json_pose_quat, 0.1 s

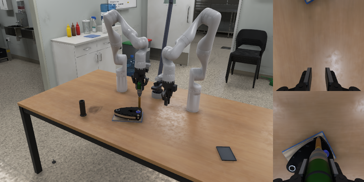R 319 19 210, 1 -1 -100, 0 100 -1, 35. L 380 260 191, 0 0 -100, -100 0 0, 24. Camera 1561 783 844, -77 -49 -42, -54 84 0
{"right": {"position": [0.319, 0.019, 0.210], "rotation": [0.006, 0.002, 1.000, -0.003], "gripper": 0.035}, "left": {"position": [0.380, 0.260, 0.191], "rotation": [0.002, 0.706, -0.708, 0.000], "gripper": 0.024}}

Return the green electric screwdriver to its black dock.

{"right": {"position": [0.319, 0.018, 0.208], "rotation": [0.003, 0.002, 1.000, -0.001], "gripper": 0.000}}
